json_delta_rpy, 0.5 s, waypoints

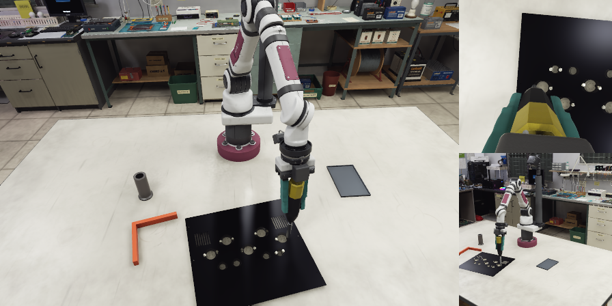R 426 119 141, 17 4 -98, 21 -98 0, 33. Camera 883 -28 675, -78 -1 -62, 2 100 -3

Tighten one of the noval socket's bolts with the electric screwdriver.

{"arm": {"position": {"x": -3.8, "y": 15.3, "z": -1.2}, "rotation": {"roll": -7.3, "pitch": -1.7, "yaw": 0.0}, "grip": 0.00}}
